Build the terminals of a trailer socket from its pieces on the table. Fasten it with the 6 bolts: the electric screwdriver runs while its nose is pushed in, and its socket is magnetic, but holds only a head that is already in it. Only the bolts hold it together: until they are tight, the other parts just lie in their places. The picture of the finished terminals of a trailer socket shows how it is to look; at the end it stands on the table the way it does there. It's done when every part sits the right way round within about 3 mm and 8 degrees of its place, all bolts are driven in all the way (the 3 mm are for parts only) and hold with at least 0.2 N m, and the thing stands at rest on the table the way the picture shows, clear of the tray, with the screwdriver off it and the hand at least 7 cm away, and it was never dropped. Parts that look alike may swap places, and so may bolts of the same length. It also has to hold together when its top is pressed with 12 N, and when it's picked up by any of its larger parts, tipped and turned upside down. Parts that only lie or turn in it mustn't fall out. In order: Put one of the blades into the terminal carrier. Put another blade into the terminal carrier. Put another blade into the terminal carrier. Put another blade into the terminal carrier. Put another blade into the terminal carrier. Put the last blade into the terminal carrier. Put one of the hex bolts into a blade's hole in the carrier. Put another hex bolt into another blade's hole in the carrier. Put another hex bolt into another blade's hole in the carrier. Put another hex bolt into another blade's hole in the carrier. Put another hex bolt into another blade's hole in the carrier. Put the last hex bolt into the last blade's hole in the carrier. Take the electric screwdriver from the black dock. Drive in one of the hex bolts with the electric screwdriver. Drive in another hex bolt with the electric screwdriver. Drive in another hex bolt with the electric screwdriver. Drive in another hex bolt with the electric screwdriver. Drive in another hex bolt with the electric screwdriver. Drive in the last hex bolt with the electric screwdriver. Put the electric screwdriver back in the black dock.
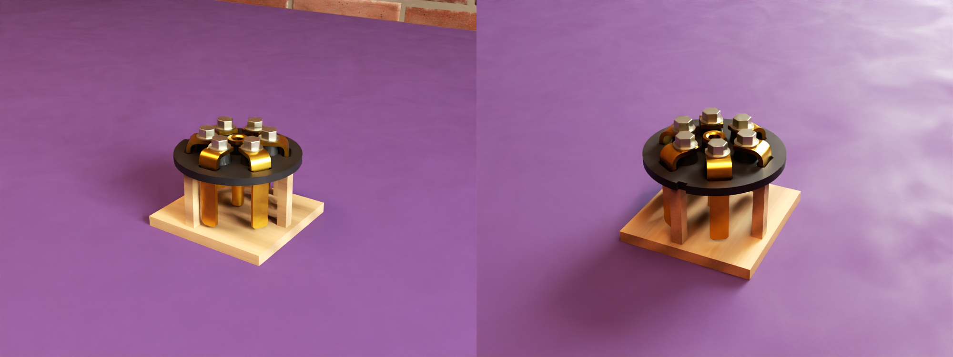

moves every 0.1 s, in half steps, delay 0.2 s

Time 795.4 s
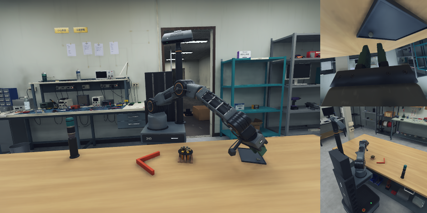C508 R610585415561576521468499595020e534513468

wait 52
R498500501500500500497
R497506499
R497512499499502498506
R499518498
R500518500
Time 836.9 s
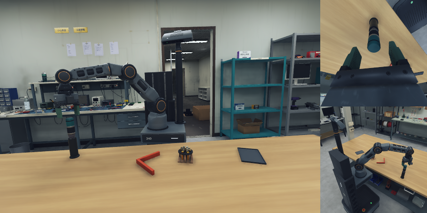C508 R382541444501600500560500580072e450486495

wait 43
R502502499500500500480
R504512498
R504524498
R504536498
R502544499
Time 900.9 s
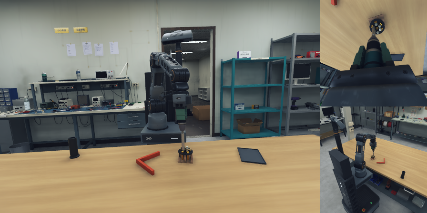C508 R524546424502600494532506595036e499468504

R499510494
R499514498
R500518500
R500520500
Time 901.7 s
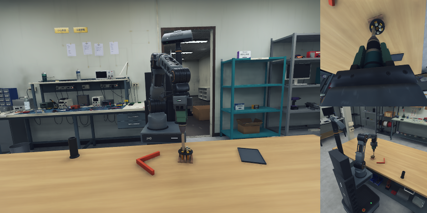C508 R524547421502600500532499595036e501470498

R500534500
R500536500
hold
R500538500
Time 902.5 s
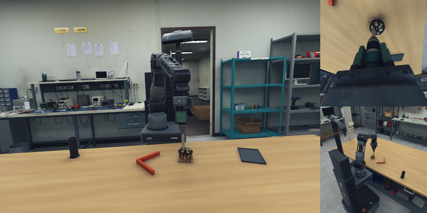C508 R524548421502600500532500595036e501471498

R502542499
hold
hold
hold
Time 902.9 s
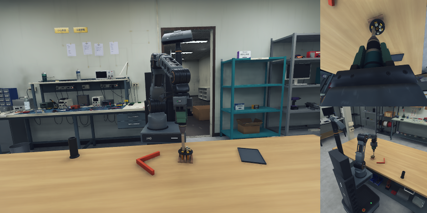C508 R524548421502600500532499595036e501471498

R500540500
hold
hold
hold
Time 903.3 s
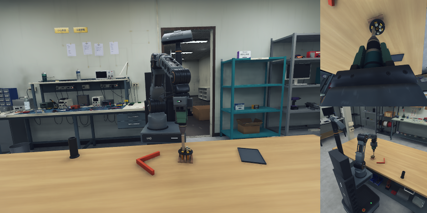C508 R524548421502600500532499595036e501471498

hold
hold
hold
hold
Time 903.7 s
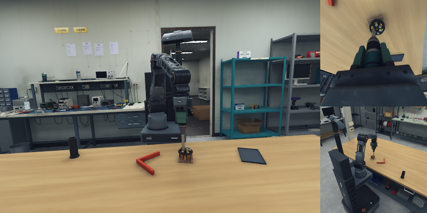C508 R524548421502600500532500595036e501471498

hold
hold
hold
hold
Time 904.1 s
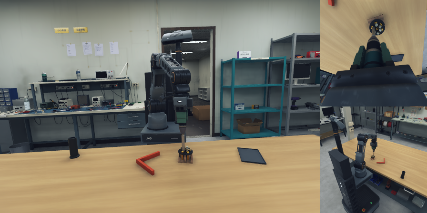C508 R524548421502600500531500595036e501471498

hold
hold
hold
hold
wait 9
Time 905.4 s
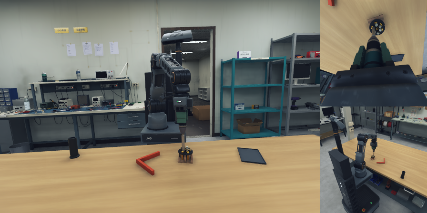C508 R524548421502600500532500595036e501471498

hold
hold
hold
hold
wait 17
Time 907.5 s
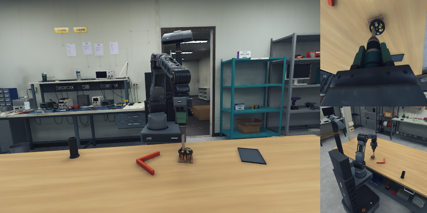C508 R524548421502600500532500595036e501471498

hold
hold
hold
hold
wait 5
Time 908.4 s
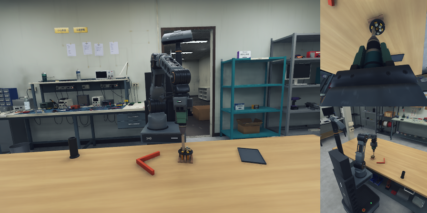C508 R524548421502600500532500595036e501471498

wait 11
R501540502501500502500
R504544503497500504500
R507544505496500506500
R511546508494500510500
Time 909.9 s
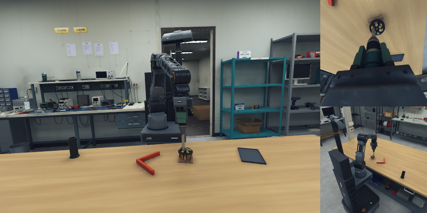C508 R524548421502600499532500595036e501471498

R516548515489500514500
R518548518485500516500
R521550521484500519500
R525552524484500521500
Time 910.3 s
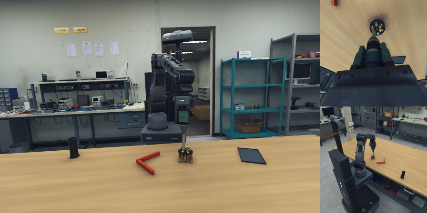C508 R526549424495600493532508594036e502470501

R525554524483498524500
R524556522484498523500
R518556520487500519500
R511550514491500513500
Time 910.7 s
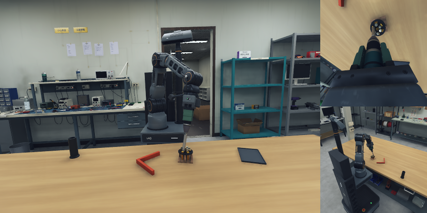C508 R531550428480596480530525592036e504468506

R504538509496498506500
R500526504501498502500
R496514500
R495506498505500497500
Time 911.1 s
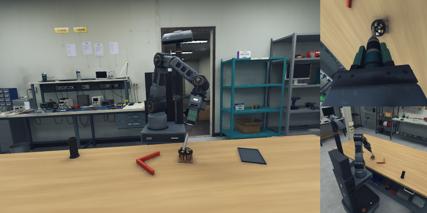C508 R536552432467589468525541588036e507469508

R495498498
R495490498505502497500
R492484497506500495500
R491480495508500494500
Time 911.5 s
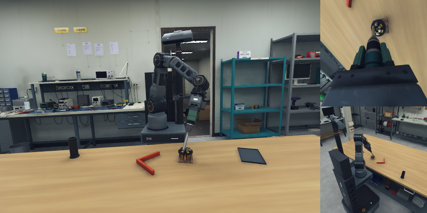C508 R536551432468590469525540588036e506468509

R489476487508500489500
R486480476513500485500
R480482467517500481500
R480482463520500477500
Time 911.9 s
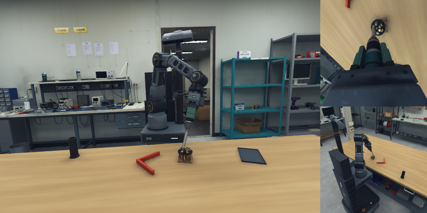C508 R534547431473593475527533591036e504468509

R479486461520500477500
R479490461520500477500
R483494468516500481500
R485496478511500486500
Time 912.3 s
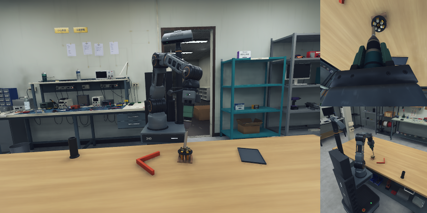C508 R530543423489599489531514594036e503469503

R489498487508500489500
R494500492
R498500496501500497500
hold
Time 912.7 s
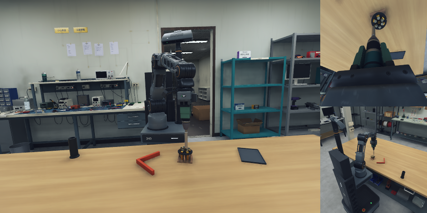C508 R527543418501600499531501595036e502471497

hold
hold
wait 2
R498498501502500499500
hold
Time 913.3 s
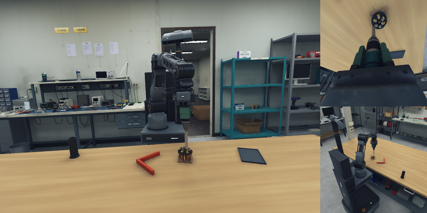C508 R527543417502600499531500595036e502472496

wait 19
R500498500
hold
hold
hold
hold
hold
hold
R500498500
hold
hold
hold
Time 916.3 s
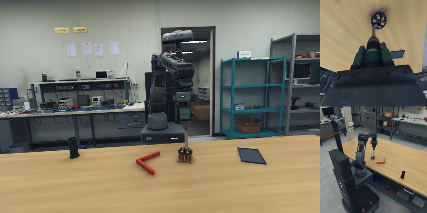C508 R527543417502600500531499595036e502472496

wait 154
R500498500501502502500
R501498502501504502500
R504498503499508503500
R505496502499512503500
R508496503500516504500
R509498505500520504500
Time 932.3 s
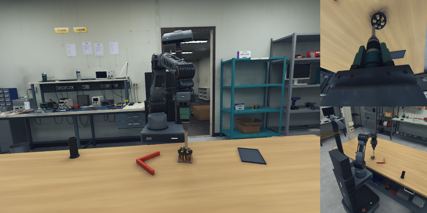C508 R527543417501600500535499594036e502472496

R509498505500522504500
R509496505501524506500
R511498504501524506500
R511500504499524507500
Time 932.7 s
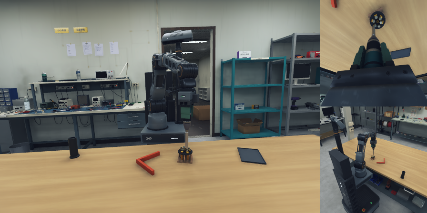C508 R529543418498600500547501588036e503472496

R509500505499522507500
R508500503500520504500
R505500502500518504500
R503502501500514504500
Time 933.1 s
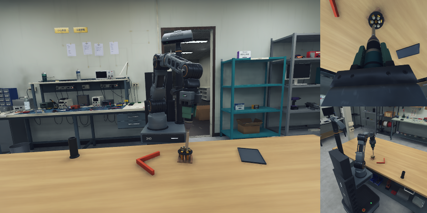C508 R531543419492600501562504578036e505472495

R503502501501510502500
R503502501500508500500
R500502500
R500502500
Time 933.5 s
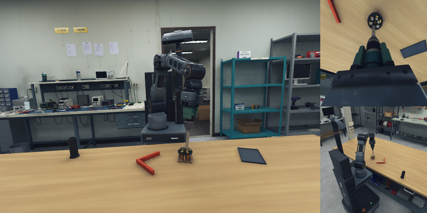C508 R532544419490599502570505571036e506473494

R498502501
hold
hold
hold
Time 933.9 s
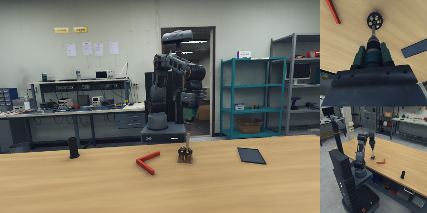C508 R532545419490599502572506570036e506473494

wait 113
R501498502498500501500
hold
R501498502498500501500
R501498502
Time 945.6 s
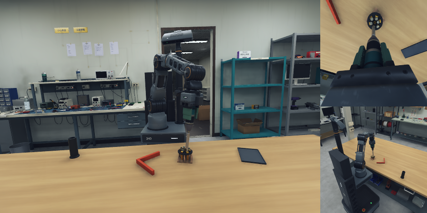C508 R532545419490599502572506570036e506473494

hold
R501498502
hold
hold
hold
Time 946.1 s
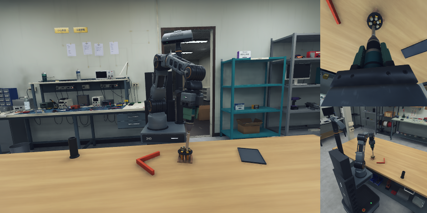C508 R532545420489599501572507570036e506473495

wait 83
R500500500
hold
R500500500
R500500500
R498500501
R498500501
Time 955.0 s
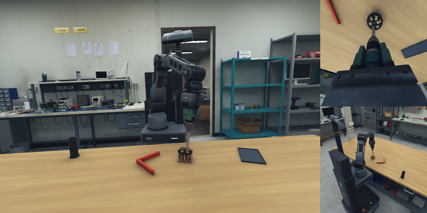C508 R532545420489599501572507570036e506473495

R500500500
R500500500
R500500500
R498500501
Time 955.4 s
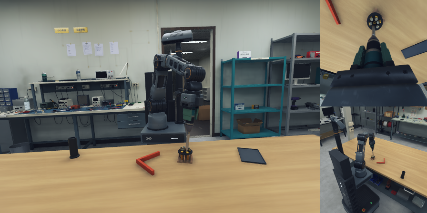C508 R532546420489599501572507570036e506473495

hold
R500500500
hold
hold
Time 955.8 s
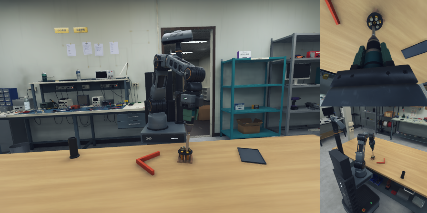C508 R532546420490599501572507570036e506473495

hold
hold
hold
hold
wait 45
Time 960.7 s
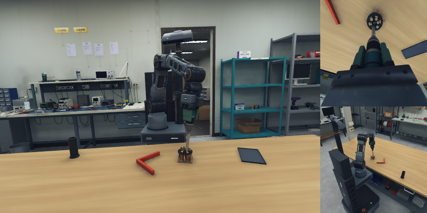C508 R532546420489599501572507570036e506473495

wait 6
R492500502500500496500
R484500503499500489500
R478500504498500486500
R478502504499500485500
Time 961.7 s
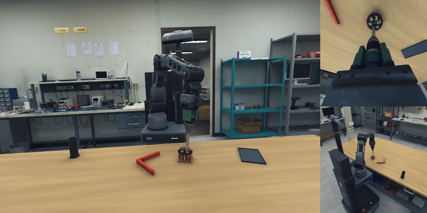C508 R531546420492600501572505570036e505473495

R483506502499500489500
R494510501
R500514500
R502516499
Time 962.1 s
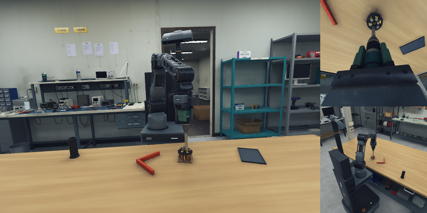C508 R527547420503600499572499570036e502471498

R500518500
R500522500
R500526500
R499530498
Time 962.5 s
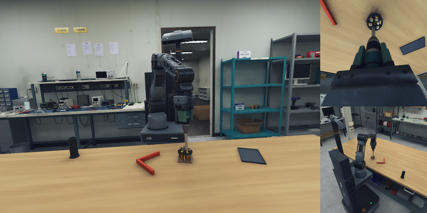C508 R527547421502600499572499570036e502471498

R499532498
R501534497
R501536497
hold
